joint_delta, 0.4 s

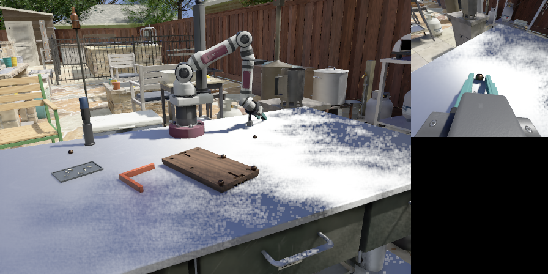R joints -71 58 126 109 71 157, -20 438 14, -47 71 -53, 83 55 0, 26. Camera 1343 -471 444, -88 37 -31, 40 92 -3

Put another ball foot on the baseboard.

R499491504500496505505
